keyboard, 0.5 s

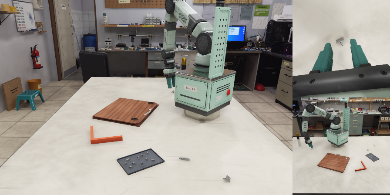R 185 436 1504, 15 98 -15, -71 0 -71, 40. Camera 487, 0 33 94, 100 -1 0

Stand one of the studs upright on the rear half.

> a2 f9 w2 k2 q12 l2
